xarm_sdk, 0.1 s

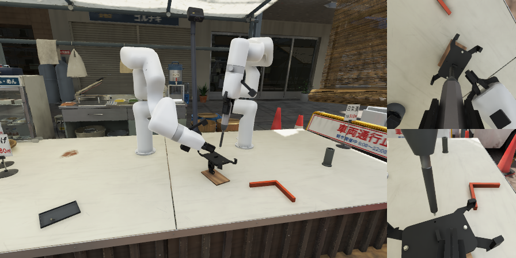R 440 -26 164, 0 88 -47, 100 0 0, 0. L 413 58 335, 1 -13 -99, 74 -66 9, 30. Camera 1206 -245 491, -94 18 -29, 18 98 2
right.set_servo_cartesian([439.6, -25.8, 164.1, 180.0, -61.8, 90.2])
right.set_gripper_position(0)
left.set_servo_cartesian([412.8, 58.1, 335.2, 174.9, 5.2, 47.7])
left.set_gripper_position(287)

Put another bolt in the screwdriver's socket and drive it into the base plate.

right.set_servo_cartesian([438.8, -17.0, 153.8, 179.7, -63.8, 90.4])
left.set_servo_cartesian([405.3, 48.6, 333.3, 178.3, 2.2, 55.5])
left.set_gripper_position(0)
